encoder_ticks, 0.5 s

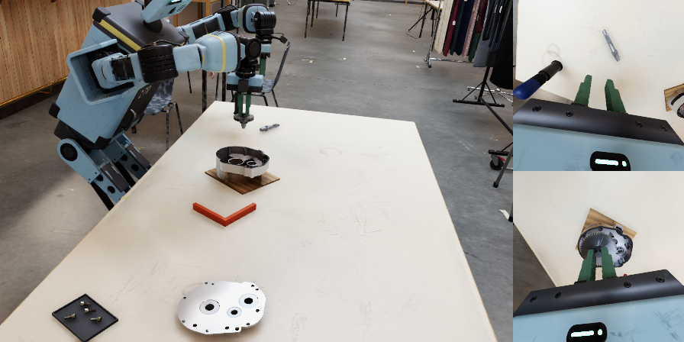R joints 142 39 -99 97 -74 92 -36, 529 -200 971, 0 0 -100, 100 5 0, 12. L joints 146 46 -100 102 -72 95 70, 507 241 998, 0 0 -100, 26 -96 0, 26. Torso joints 340. Base. Camera 822 -1590 1446, -15 89 -44, 98 19 5
3661,2496,920,3153,1202,3093,1636,12,3712,2576,913,3203,1229,3126,2841,26,340,0,0,2048

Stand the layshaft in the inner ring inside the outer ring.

3611,2511,939,3112,1162,3097,1150,0,3708,2577,911,3206,1227,3122,2842,26,342,0,0,2048
